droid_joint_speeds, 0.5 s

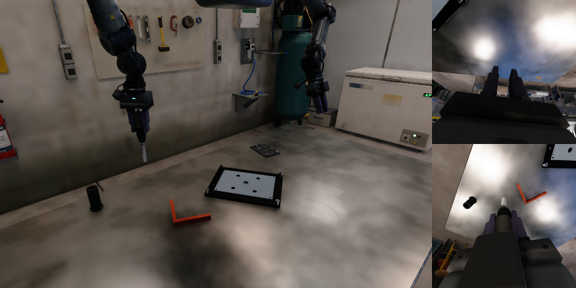R joints -33 99 -62 121 6 -24 -44, 31 -467 317, 0 0 -100, 70 71 0, 32. L joints 10 62 -74 119 0 -54 78, 295 247 297, 41 -3 -91, 9 100 1, 26. Torso joints 774. Base. Camera 812 -786 608, -70 59 -40, 64 76 -1

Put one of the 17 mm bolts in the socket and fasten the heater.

[0.00, -0.01, 0.00, 0.00, -0.01, -0.01, 0.00, 0.77, 0.00, 0.01, 0.00, 0.00, 0.00, 0.00, 0.00, 0.73, 0.000, 0.000, -0.006, -0.005]
